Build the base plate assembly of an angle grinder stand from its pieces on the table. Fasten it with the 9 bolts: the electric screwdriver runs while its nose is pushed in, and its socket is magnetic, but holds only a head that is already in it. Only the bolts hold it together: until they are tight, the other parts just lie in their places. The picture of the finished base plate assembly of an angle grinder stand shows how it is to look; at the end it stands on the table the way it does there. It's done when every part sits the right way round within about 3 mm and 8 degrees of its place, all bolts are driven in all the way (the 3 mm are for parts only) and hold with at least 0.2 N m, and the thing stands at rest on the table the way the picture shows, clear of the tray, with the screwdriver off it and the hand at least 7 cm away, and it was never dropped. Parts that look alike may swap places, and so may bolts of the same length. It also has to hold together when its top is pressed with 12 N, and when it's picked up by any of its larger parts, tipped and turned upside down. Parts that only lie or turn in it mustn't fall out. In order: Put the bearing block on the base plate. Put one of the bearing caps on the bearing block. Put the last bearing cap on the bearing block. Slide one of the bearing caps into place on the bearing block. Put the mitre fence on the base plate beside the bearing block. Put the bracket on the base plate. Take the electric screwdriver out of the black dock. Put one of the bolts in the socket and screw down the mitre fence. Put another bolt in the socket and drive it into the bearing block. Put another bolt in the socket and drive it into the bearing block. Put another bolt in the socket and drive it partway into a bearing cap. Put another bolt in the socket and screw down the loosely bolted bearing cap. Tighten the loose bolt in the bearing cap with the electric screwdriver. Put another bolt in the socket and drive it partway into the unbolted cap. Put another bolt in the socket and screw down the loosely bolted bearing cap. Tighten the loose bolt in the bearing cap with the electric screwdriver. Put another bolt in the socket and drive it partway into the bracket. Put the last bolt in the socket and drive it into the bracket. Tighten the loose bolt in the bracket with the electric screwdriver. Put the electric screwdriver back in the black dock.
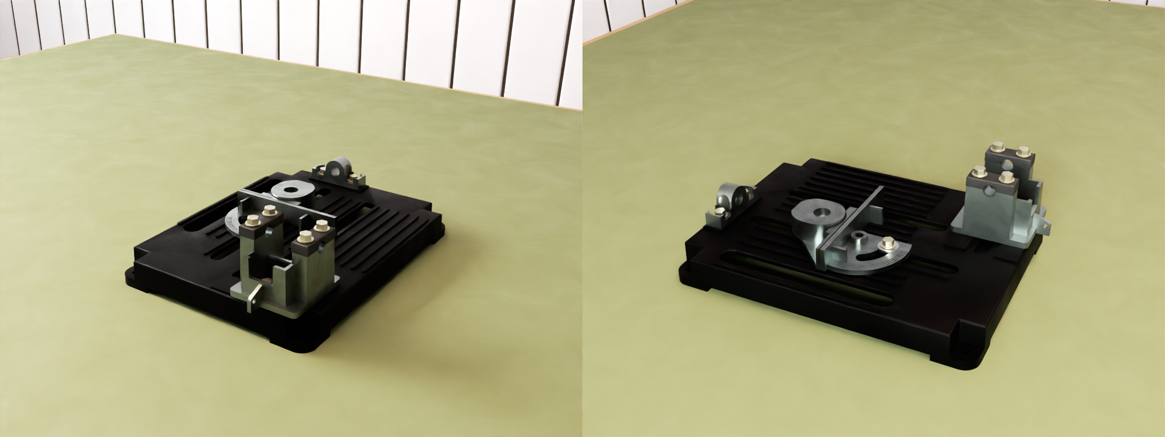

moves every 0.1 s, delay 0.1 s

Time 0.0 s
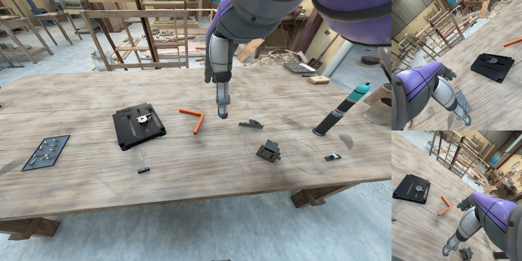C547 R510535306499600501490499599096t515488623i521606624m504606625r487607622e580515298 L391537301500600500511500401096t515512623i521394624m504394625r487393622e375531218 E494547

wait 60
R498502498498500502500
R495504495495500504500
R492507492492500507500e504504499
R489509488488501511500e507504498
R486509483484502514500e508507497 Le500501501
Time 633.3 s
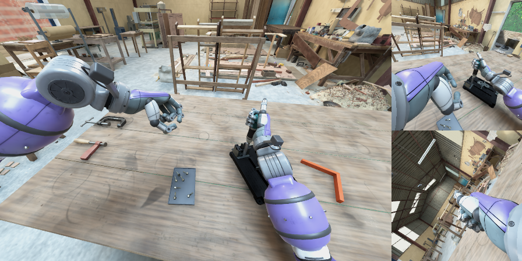C542 R544565354437487577578492563000t555599577i522535562m505532560r488530557e568602235 L489555318559577476461501408005t518467606i518438608m507457574r490460566e389551276 E510542

hold
hold
hold
R501505500t503499501
Rt505498501
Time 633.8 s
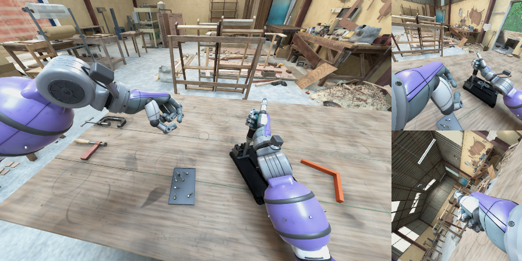C542 R544566354437486577578492563000t554600578i522535562m505532560r488530557e568602235 L489555318559577476461501408005t518467606i518438608m507457574r490460566e389551276 E510542

Rt507497502
R500505501t507497501
Rr500503497
hold
hold
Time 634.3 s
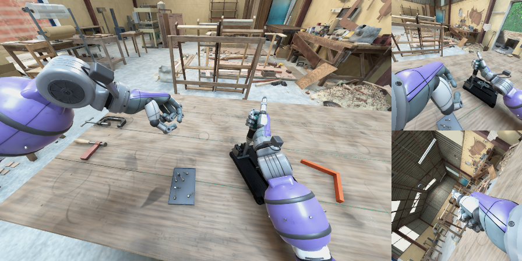C542 R544566354437487576577492563000t564596579i522535562m505531560r489530557e568602235 L489555318559577476461501408005t518467606i518438608m507457574r490460566e389551276 E510542

hold
hold
Re439513497
hold
R500505499
hold
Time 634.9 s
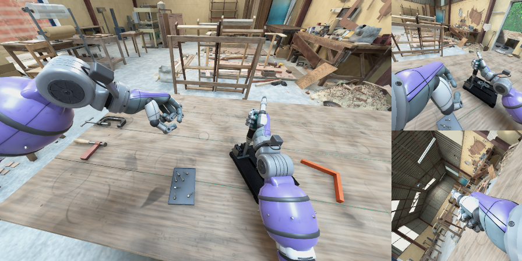C542 R544566354437487576577492563000t564596579i522535562m505531560r489530557e557604235 L489555318559577476461501408005t518467606i518438608m507457574r490460566e389551276 E510542

Rr500502496
hold
hold
hold
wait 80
R500505501 L500502500500501500500
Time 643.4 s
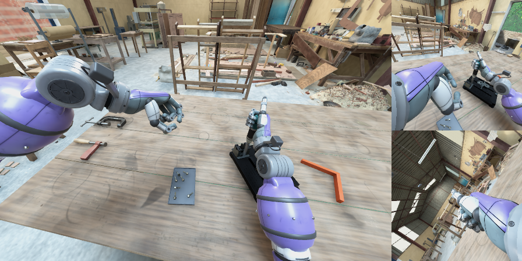C542 R544566354437487577578492562000t564596579i522535562m505531560r489530556e553605235 L489555318559577476461501408005t518467606i518438608m507457574r490460566e389551276 E510542

R500501501 L500510500501503502500
R500497500 L499519500503506504500
R499491500 L498531499505511506500t500497499i500503499m500500499r500500499
R499485500 L497540497507514507500t501495498i501505498m500500497r500500497
R499477500 L496546494508516508500t500494497i501506497
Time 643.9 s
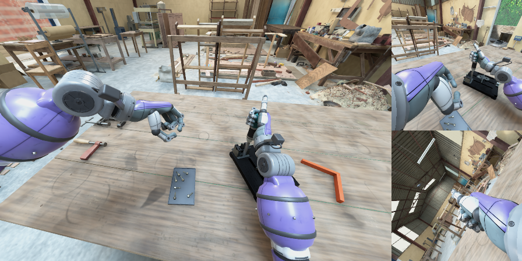C542 R544564354437486577578493563000t564596579i522535562m505531559r489530556e552605235 L488565317551582473450502413003t518466606i518439607m507457574r490460565e389553274 E510542

R499475500 L496549493508517509500t500502501i500499501m500499501r500500501
R499474500 L495550493508516509500m500500502
R498473499500499500500e504495512 L494551492508516509500
R491469495500496500500e518494511 L493550491508516509500r500500501
R484467491500493500500e527492512 L493547491508516508500
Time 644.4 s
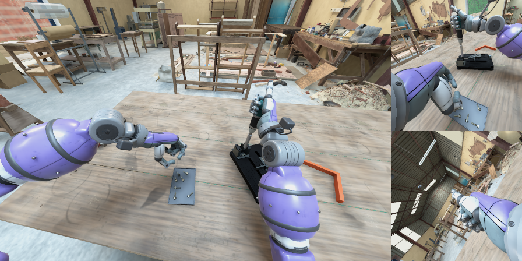C542 R543550354436485576577493563000t564596579i522535562m505531559r489530556e551603241 L484593313529592474426504433003t518466606i518440608m507457574r490460566e389559270 E510542

R476464487500491500500e531490514 L491547490507515508500
R469462485500490500500e534485518 L489546488507514508500
R466464484500489500500e531483520 L489540489506511506500
R465468484499489499500 L491531492504508504500
R463469483499489499500e506485523 L494524495
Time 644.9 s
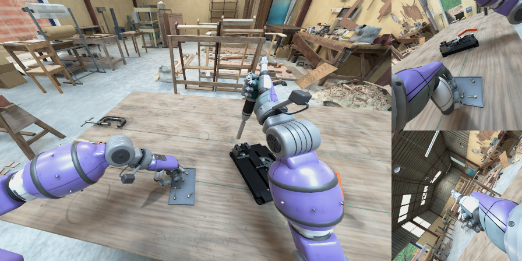C542 R528531346425484564565493575000t564596579i522535562m505531559r489530556e566597249 L478616308511598481411501454003t518467606i518440608m507457574r490460566e390564267 E510542

R461468482500490500500e507482525 L498517498501502501500
R462470482500490500500e506481525 L499509499
R462472481500489500500e506479525 L500503499
R461474479500489499500e503479525
R462477478500490499500e503477524
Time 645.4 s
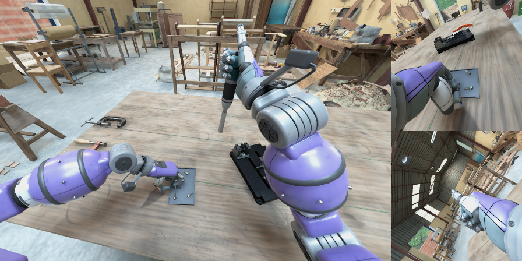C542 R507515336414483549550494586000t564596579i522535562m505531559r489530556e568588262 L477623307509598482410500456003t518467606i518440608m507457574r490460566e390566265 E510542

R460476477500488500500e505472526
R460477479500488500500e504470526
R460480480500487500500e502470524
R462483482500487499500e502470521
R470488486500489499500e504475516
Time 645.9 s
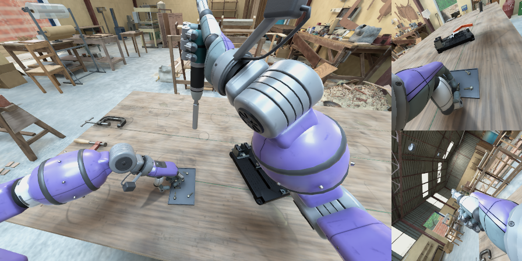C542 R485503324406482529530494595000t564596579i522535562m505531559r489530556e568574275 L477622307509598482410500456003t518467606i518440608m507457574r490460566e390566265 E510542

R480492491500492500500
R491497496500495500500
hold
hold
R500500500500500499500
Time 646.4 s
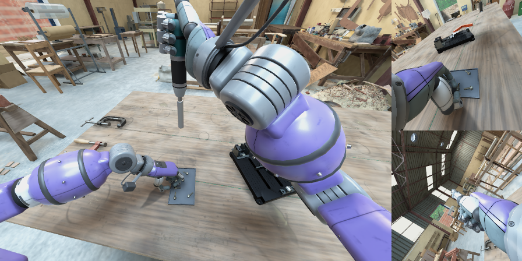C542 R477501321404481519520494598000t564596579i522535562m505532559r489530556e568567279 L477623307509598482410500456003t518467606i518440608m507457574r490460566e390566265 E510542

hold
hold
hold
R500499500
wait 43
L503500495500498500500
L506501489500495500500
L507503486500494500500
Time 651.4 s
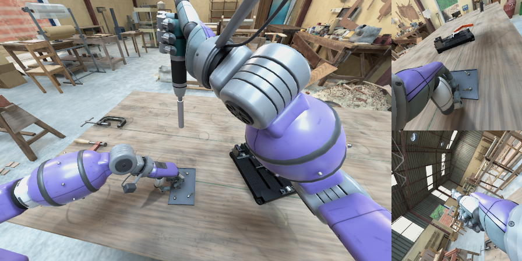C542 R477501321404482519520493598000t564596579i522535562m505532559r489530556e568567279 L478623306509598482411500454003t518467606i518440608m507457574r490460566e390566265 E510542

L507504487499495500500
L506505492500497500500
L503507497500499500500
L501506499
hold
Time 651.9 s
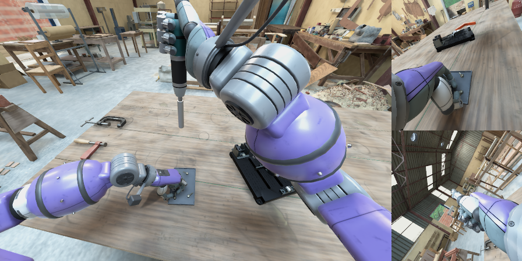C542 R477501321404482519520493598000t564596579i522535562m505532559r489530556e568567280 L481625301510598482414500449003t518467606i518440608m507457574r490460566e390568262 E510542

hold
hold
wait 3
L499502500
L499503500
hold
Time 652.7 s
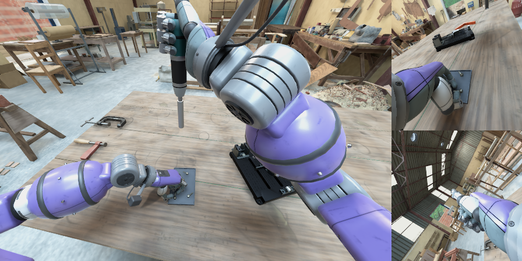C542 R477501321404482519520493598000t564596579i522535562m505532559r489530556e568567280 L481626301510598482414500449003t518467606i518440608m507457574r490460566e390569262 E510542

L500502500
L500502500
L500502499
L500502499
hold
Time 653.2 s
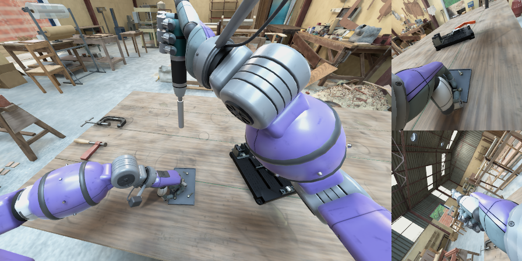C542 R477501321404482519520493598000t564596579i522535562m505532559r489530556e568567280 L481627301510598482414500449003t518467606i518440608m507457574r490460566e390569262 E510542

L500500500
hold
hold
Lt499501501
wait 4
Lt500499500i500501500
L499501500t500497499i500503499m500500499r500500499
Lt501495498i501505498m500500497r500500497
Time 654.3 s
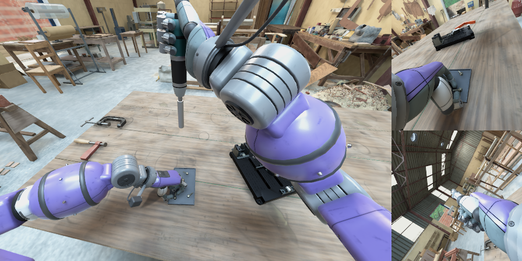C542 R477501321404482519520493598000t564596579i522535562m505532559r489530556e568567280 L481627301510598482414500449003t518467606i518440608m507457574r490460566e390569262 E510542

L500501500t500494497i501505497m500500497
Li501504498m500500497r500500497
Lt500497499m500500497r500500497
Li500503499m500500497
Lt500497499m500500497r500500497
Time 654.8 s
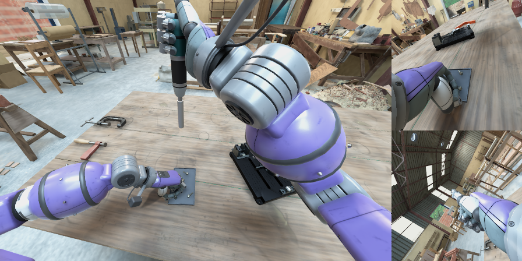C542 R477501321404482519520493598000t564596579i522535562m505532559r489530556e568567280 L480628301510598482414500449000t518461604i519445606m507457569r490460562e390569262 E510542

Lt500497499i500504499m500500497
Lt500496499m500500497r500499497
Lm500500497
Li501504498m500499498r500499498
Lt501496498i501505498r500499499
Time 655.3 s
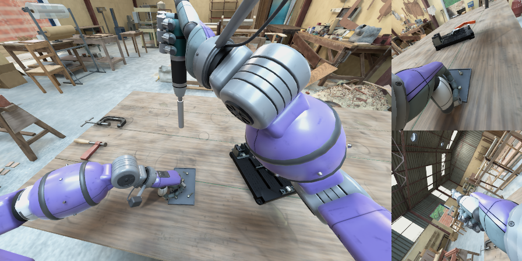C542 R477501321404482519520493598000t564596579i522535562m505532559r489530556e568567280 L480627301510598482414500449000t518461605i519445607m507457565r490459558e390569262 E510542

Lm500499499r500499499
Lm500499499r500499499
Lr500499499
hold
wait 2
L500498500t500496499i501504498
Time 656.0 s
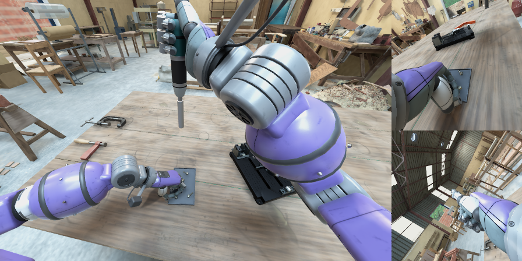C542 R477501321404482519520493598000t564596579i522535562m505532559r489530556e568567280 L480627301510598482414500449000t518461605i519446607m507455563r490457556e390569262 E510542

L499495499t500497499
L499491500i500503498
L500489501
L501488501
L501487500
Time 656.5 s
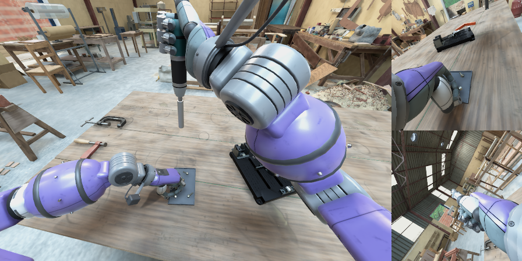C542 R477501321404482519520493598000t564596579i522535562m505532559r489530556e568567280 L480624301510598482414500449000t518461605i519445607m507455563r490457556e390568262 E510542

L500492499
L500497499t500498499
hold
Lm500500501
Lr500500501
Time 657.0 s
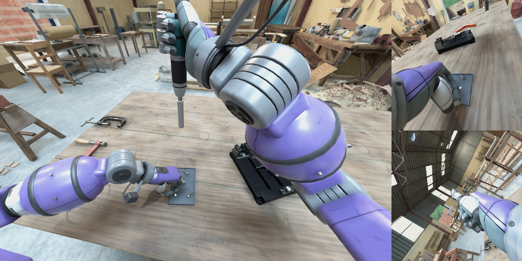C542 R477501321404482519520493598000t564596579i522535562m505532559r489530556e568567280 L480621301510598482414500449000t518461605i519446607m507455563r490457556e389566263 E510542

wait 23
Lt500498500
hold
Li501504497
Lt500497499
hold
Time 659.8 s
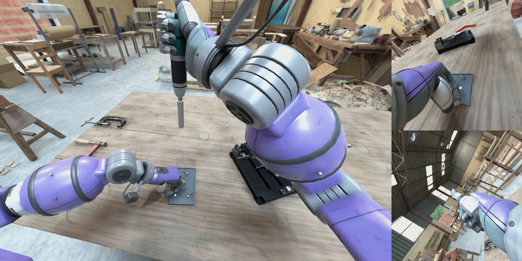C542 R477501321404482519520493598000t564596579i522535562m505532559r489530556e568567280 L480621301510598482414500449000t518461606i519446607m507455563r490457557e389567263 E510542

hold
hold
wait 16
Li501504498
hold
hold
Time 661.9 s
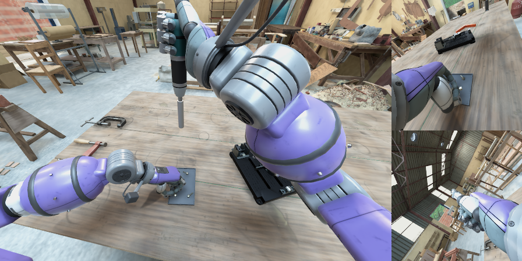C542 R477501321404482519520493598000t564596579i522535562m505532559r489530556e568567280 L480621301510598482414500449000t518461606i519446607m507455563r490457557e389567263 E510542

hold
hold
hold
hold
hold
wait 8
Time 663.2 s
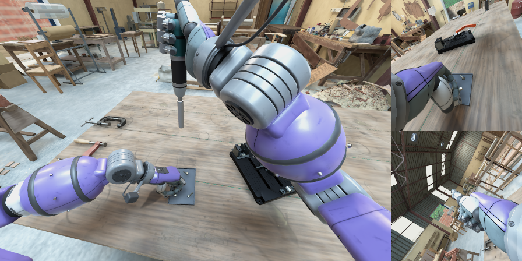C542 R477501321404482519520493598000t564596579i522535562m505532559r489530556e568567280 L480621301510598482414500449000t518461606i519446607m507455563r490457557e389567263 E510542

hold
hold
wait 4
L502499500500499499500
L509497500498498496500t501497499
L516495500495497493500
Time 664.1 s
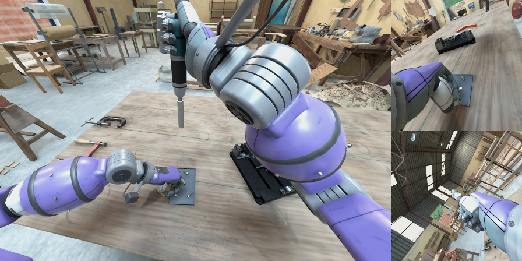C542 R477501321404482519520493598000t564596579i522535562m505532559r489530556e568567280 L481620301512598482414501448000t518461606i519446607m507455563r490457557e389567263 E510542

L522493500493495490500
L526491501491494487500
L527489501490494485500t500496498
L526488502491493485500i500504498
L523488503491493486500
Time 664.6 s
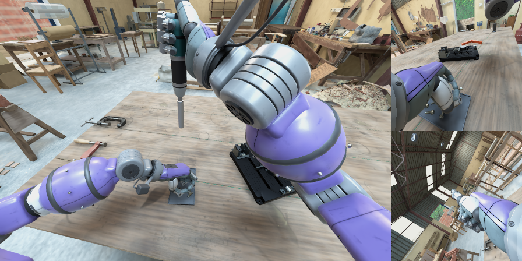C542 R477501321404482519521493598000t564596579i522535562m505532559r489530556e568567280 L495615301534589470421510440000t518461606i519446607m507455563r490457557e394573264 E510542

L521487503490493485500
L518487504490493485500
L516486504491493486500
L514486505491494486500
L511486505490494485500
